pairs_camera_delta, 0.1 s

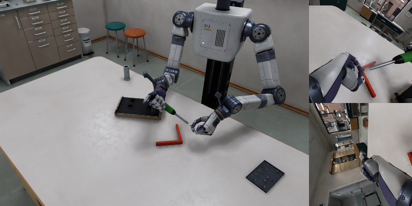R 28 -18 1027, 33 3 -94, -55 82 -17, 0, tips 54 100 78, 22 37 69, 5 34 72, -11 38 76, -29 47 79. L 179 121 1147, -81 23 53, 21 -74 64, 0, tips 18 -39 106, 20 -52 108, 7 -45 63, -10 -43 56, -22 -42 51. Base. Camera 856, 0 -81 -59

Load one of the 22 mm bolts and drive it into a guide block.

R: position x=+0 y=-1 z=+0 rotation rx=+0.2 ry=+0.0 rz=-0.1 thumb thumb_x=+0 thumb_y=+0 thumb_z=+0 index index_x=+0 index_y=+1 index_z=-3 middle middle_x=+0 middle_y=+2 middle_z=-4 ring ring_x=+0 ring_y=+1 ring_z=-3 little little_x=+0 little_y=+1 little_z=-1 | L: position x=+0 y=-3 z=+2 rotation rx=+4.5 ry=+6.3 rz=-5.3 grip=+1 thumb thumb_x=+1 thumb_y=-4 thumb_z=-2 index index_x=+0 index_y=+4 index_z=-2 middle middle_x=+0 middle_y=+0 middle_z=+0 ring ring_x=+0 ring_y=+0 ring_z=+0 little little_x=+0 little_y=+0 little_z=+0 | base forward=+0 left=+0 turn_left=+0.0
